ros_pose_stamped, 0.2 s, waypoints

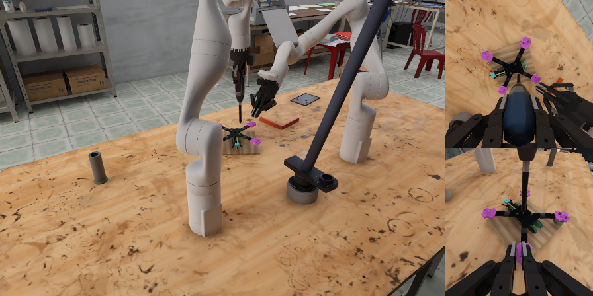R 416 -136 863, -23 73 -64, 95 30 0, 8. L 392 -28 1013, 3 -7 -100, 65 -76 7, 34. Camera -542 664 1433, 72 -47 -52, -55 -84 0
right_pose: {position: {x: 0.4164, y: -0.1360, z: 0.8627}, orientation: {x: -0.537, y: -0.731, z: -0.249, w: 0.340}}
right_gripper: {position: 0.0080}
left_pose: {position: {x: 0.3925, y: -0.0276, z: 1.0125}, orientation: {x: 0.937, y: 0.347, z: 0.002, w: 0.038}}
left_gripper: {position: 0.0338}

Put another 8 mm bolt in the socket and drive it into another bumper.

right_pose: {position: {x: 0.4040, y: -0.0630, z: 0.8610}, orientation: {x: -0.537, y: -0.730, z: -0.252, w: 0.340}}
right_gripper: {position: 0.0090}
left_pose: {position: {x: 0.3791, y: 0.0629, z: 1.0054}, orientation: {x: 0.937, y: 0.347, z: 0.002, w: 0.033}}
left_gripper: {position: 0.0240}
